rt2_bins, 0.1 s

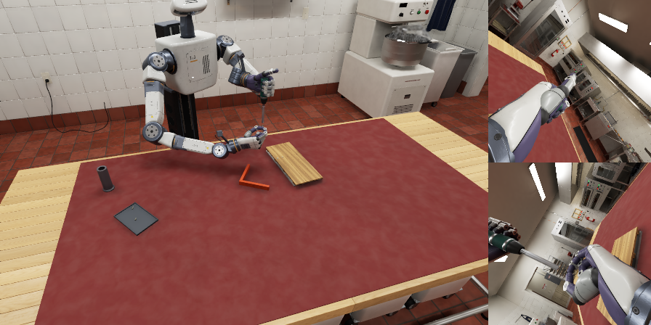R 626 -51 178, -3 93 37, 100 1 5, 0, tips 18 41 106, 20 53 107, 7 45 63, -10 43 56, -22 42 51. L 671 -102 391, 73 -68 3, -68 -73 -5, 0, tips 66 -95 79, 22 -45 77, 5 -42 76, -11 -40 76, -29 -46 77. Base. Camera 1376 -936 833, -57 57 -59, 71 70 0

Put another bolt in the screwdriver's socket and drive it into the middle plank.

0 128 128 128 128 128 128 254 128 128 128 128 128 128 128 128 128 128 128 128 128 128 128 128 128 125 128 128 128 255 128 128 128 128 128 128 128 128 128 128 128 128 128 128 128 128 128 128
